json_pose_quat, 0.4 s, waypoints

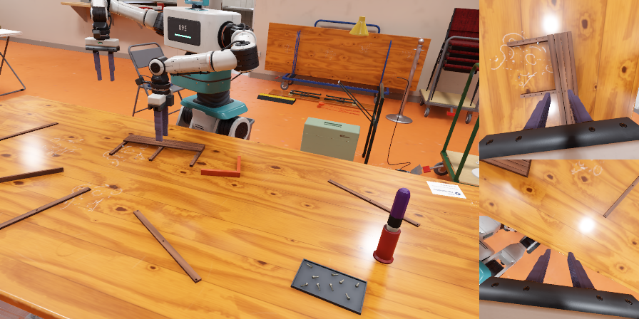R 374 -251 178, 0 0 -100, 64 -77 0, 44. L 420 187 54, 0 0 -100, -86 -50 0, 44. Base. Camera 1185 1167 570, -71 -55 -44, -64 76 7
{"right": {"position": [0.374, -0.251, 0.178], "rotation": [0.001, 0.940, 0.342, -0.003], "gripper": 0.044}, "left": {"position": [0.420, 0.187, 0.054], "rotation": [0.000, 0.867, -0.498, 0.002], "gripper": 0.044}, "base": [0.000, 0.000, 0.000]}

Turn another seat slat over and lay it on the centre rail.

{"left": {"position": [0.420, 0.187, 0.059], "rotation": [0.000, 0.867, -0.498, 0.001]}}
